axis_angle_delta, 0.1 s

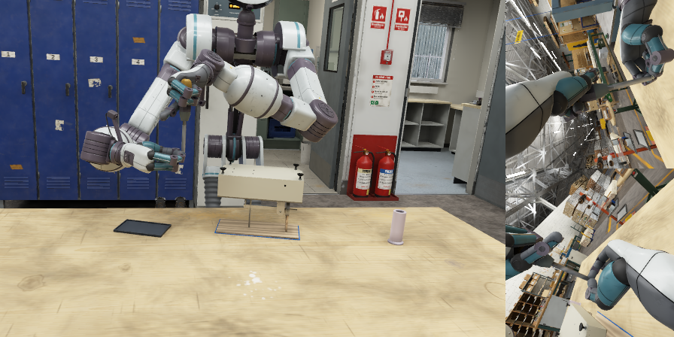R 756 -248 260, -16 99 -2, 98 15 -14, 0, tips 23 50 133, 28 65 135, 9 55 86. L 819 -220 405, 87 34 -36, -40 91 -11, 0, tips 85 -117 98, 31 -43 85, 7 -45 73. Base. Camera 1963 -282 532, -95 18 -24, 17 98 6

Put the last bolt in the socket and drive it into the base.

right position: 0.0 0.0 0.3; rotation: -0.85 -0.52 0.02 0.1; thumb: 0.4 0.3 -0.1; index: 0.1 -0.3 -0.2; middle: 0.0 0.0 0.0
left position: 0.0 0.1 -0.2; rotation: 0.54 -0.84 0.11 0.7; thumb: -0.1 0.0 0.1; index: 0.0 0.0 -0.5; middle: 0.0 -0.3 -0.5
base: 0.0 0.0 0.0
